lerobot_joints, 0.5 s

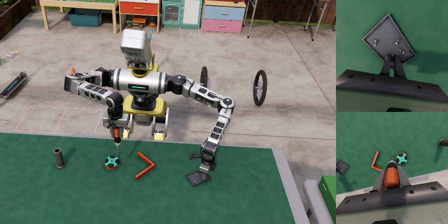R joints 115 15 -96 76 -66 97 -119, 470 -43 279, 0 0 -100, 0 -100 0, 31. L joints 77 68 -92 89 -95 77 -88, 444 407 15, 0 0 -100, -94 33 0, 11. Torso joints 328. Base. Camera 1525 248 1286, -78 -4 -62, -9 99 5
{"right_j1.pos": 115.4, "right_j2.pos": 15.4, "right_j3.pos": -96.0, "right_j4.pos": 75.8, "right_j5.pos": -66.4, "right_j6.pos": 96.8, "right_j7.pos": -119.4, "right_grip.pos": 28, "left_j1.pos": 77.2, "left_j2.pos": 68.0, "left_j3.pos": -91.5, "left_j4.pos": 89.1, "left_j5.pos": -94.6, "left_j6.pos": 76.6, "left_j7.pos": -87.5, "left_grip.pos": 10, "t1.pos": 328.2, "forward.pos": 0.0, "left.pos": 0.0, "turn_left.pos": 0.0}

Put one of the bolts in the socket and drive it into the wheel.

{"right_j1.pos": 115.4, "right_j2.pos": 15.4, "right_j3.pos": -96.0, "right_j4.pos": 75.7, "right_j5.pos": -66.3, "right_j6.pos": 96.9, "right_j7.pos": -119.4, "right_grip.pos": 0, "left_j1.pos": 77.0, "left_j2.pos": 68.0, "left_j3.pos": -91.6, "left_j4.pos": 89.5, "left_j5.pos": -94.8, "left_j6.pos": 76.3, "left_j7.pos": -87.0, "left_grip.pos": 6, "t1.pos": 328.2, "forward.pos": 0.0, "left.pos": 0.0, "turn_left.pos": 0.0}
